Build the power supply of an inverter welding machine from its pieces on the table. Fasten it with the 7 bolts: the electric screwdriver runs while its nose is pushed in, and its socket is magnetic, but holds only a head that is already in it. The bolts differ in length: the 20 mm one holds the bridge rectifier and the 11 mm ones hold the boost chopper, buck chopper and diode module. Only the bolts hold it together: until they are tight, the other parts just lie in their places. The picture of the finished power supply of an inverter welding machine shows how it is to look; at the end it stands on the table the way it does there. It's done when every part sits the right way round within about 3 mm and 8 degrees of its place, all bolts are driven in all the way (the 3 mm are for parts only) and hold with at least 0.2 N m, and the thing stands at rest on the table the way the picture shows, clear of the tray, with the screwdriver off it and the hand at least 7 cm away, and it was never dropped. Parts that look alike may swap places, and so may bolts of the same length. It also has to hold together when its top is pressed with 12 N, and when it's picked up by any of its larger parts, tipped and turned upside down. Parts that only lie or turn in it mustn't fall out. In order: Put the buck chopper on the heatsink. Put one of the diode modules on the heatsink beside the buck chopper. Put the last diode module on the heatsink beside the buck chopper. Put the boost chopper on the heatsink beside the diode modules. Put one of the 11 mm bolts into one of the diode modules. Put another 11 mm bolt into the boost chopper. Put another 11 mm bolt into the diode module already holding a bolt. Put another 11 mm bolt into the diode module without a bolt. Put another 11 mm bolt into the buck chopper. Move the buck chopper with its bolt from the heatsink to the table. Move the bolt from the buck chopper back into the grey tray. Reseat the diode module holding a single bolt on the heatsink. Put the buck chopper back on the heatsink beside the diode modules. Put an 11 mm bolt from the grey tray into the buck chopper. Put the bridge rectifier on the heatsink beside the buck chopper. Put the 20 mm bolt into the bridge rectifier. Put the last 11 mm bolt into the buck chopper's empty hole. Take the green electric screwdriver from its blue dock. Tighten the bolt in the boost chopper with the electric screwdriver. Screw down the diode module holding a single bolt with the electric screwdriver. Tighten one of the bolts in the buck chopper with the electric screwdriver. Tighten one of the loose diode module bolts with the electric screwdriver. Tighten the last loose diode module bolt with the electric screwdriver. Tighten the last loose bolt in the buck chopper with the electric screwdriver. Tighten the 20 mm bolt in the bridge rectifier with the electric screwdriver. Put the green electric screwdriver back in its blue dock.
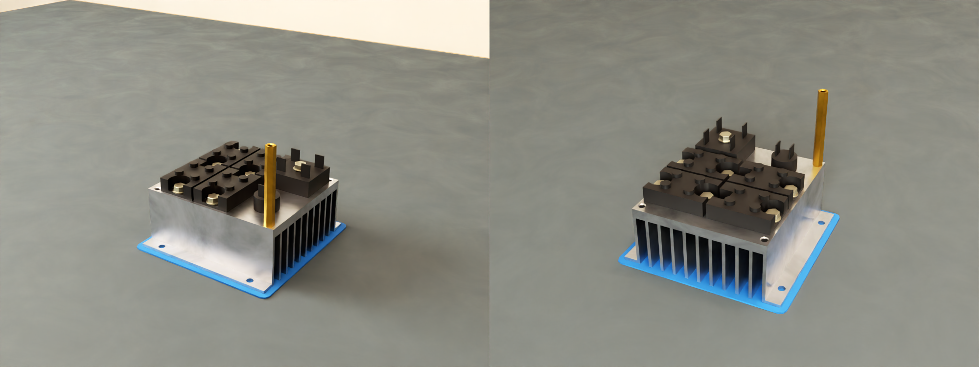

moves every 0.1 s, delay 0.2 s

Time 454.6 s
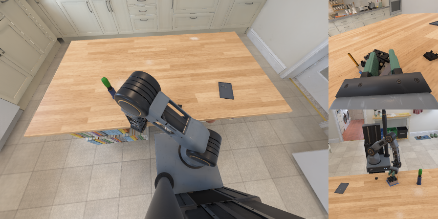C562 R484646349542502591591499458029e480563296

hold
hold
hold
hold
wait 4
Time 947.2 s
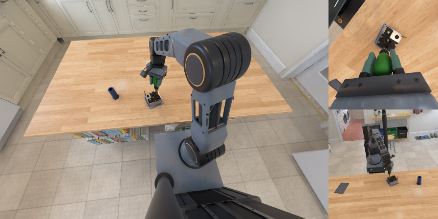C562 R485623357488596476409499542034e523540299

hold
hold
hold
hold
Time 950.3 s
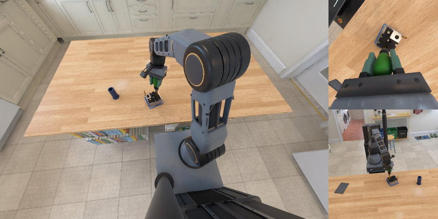C562 R485624357488596476409499542034e523540299

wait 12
R500503500
R500500500
R500496500
R500492500
R499488500
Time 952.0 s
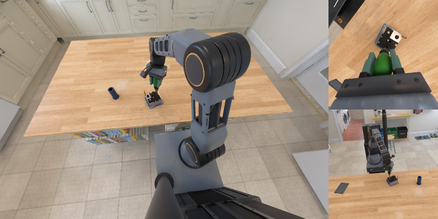C562 R485623357488596476409499542034e523540299

R497487499
R493491497
R488495495
R486499493
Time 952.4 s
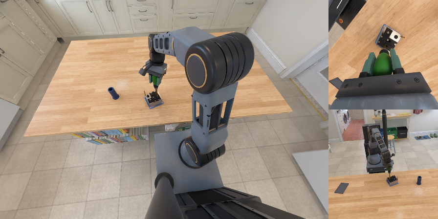C562 R485620356488596476409499542034e523540297

R489502494
R494503497
R498503499
R500503500
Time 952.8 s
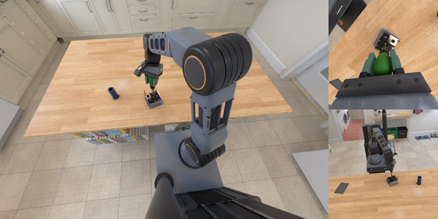C562 R480619354489596476409500542034e522539297

R501502500
R501502500
R500502500
hold
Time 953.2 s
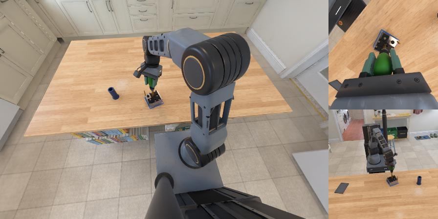C562 R479620354488596476409499542034e521540297

R500500500
hold
hold
hold
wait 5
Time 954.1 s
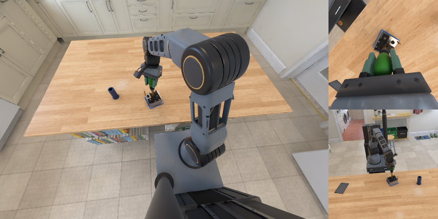C562 R479621354488596476409499542034e521540297

hold
R500502500
R500503500
hold
R500503500
R500504500
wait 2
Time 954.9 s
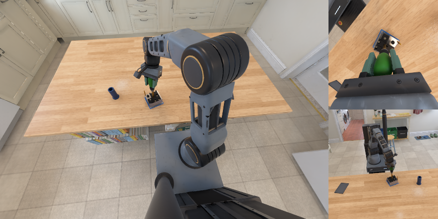C562 R479622354488596476409499542034e521540297

R500504500
hold
R500502500
R500503500
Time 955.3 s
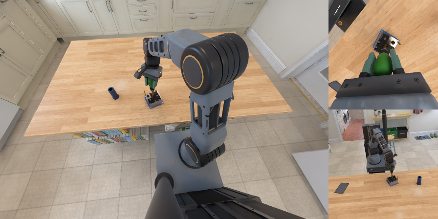C562 R479622354488596475409499542034e521540298

hold
R500504500
hold
hold
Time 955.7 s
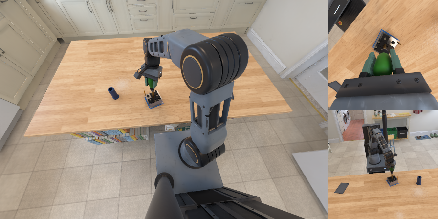C562 R479622354488596476409499542034e521540298

hold
R500504500
hold
hold
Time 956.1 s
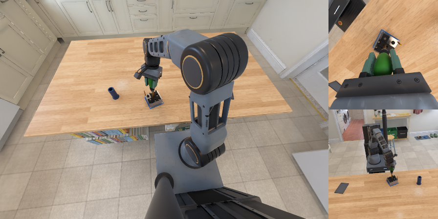C562 R479623354488596476409499542034e521540298

hold
R500504500
hold
hold
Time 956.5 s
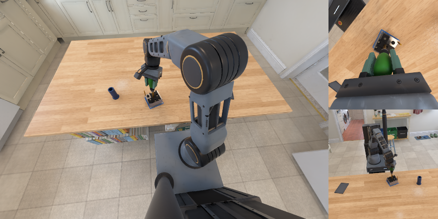C562 R479623354488596476409499542034e521540298

hold
R500504500
hold
hold
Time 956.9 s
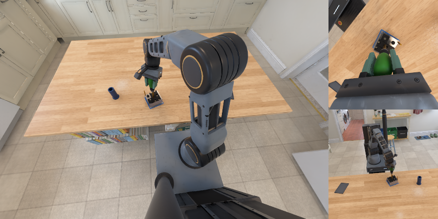C562 R479623354488596476409499542034e521540298

R500504500
hold
hold
hold
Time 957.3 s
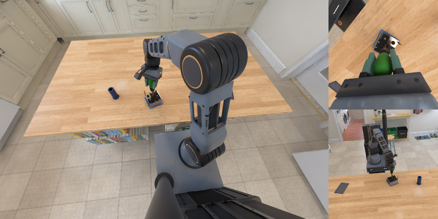C562 R479623354488596476409499542034e521540298

R500504500
hold
hold
hold
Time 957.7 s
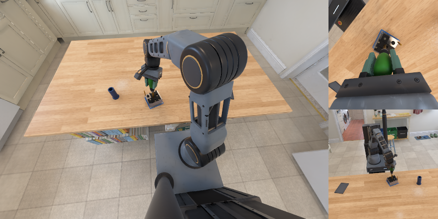C562 R479624354488596476409499542034e521540298

R500504500
hold
hold
hold
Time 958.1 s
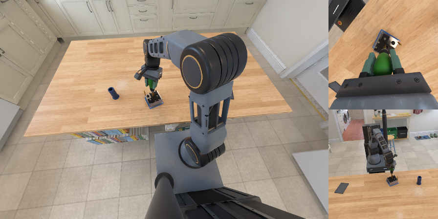C562 R479624354488596476409499542034e521540298

hold
R500504501
hold
hold
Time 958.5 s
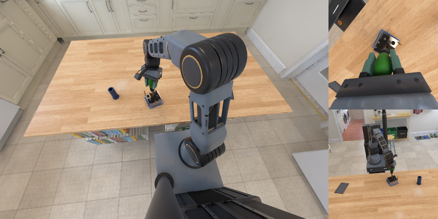C562 R479624354488596476409499541034e521540298

R500504500
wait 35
R500502500
R500499500
R499495500
